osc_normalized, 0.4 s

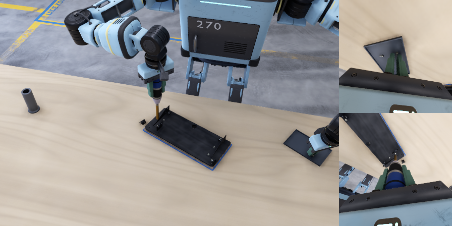R 388 -183 203, -1 -1 -100, 72 -70 0, 35. L 380 397 19, -22 -13 -97, 50 -87 0, 8. Base. Camera 1185 43 959, -67 -15 -72, -23 97 1

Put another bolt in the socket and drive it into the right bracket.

[0.000, 0.000, 0.000, 0.000, 0.000, 0.000, 0.54, -0.002, -0.005, -0.006, 0.000, 0.000, 0.000, 0.68, 0.000, 0.000, 0.000]
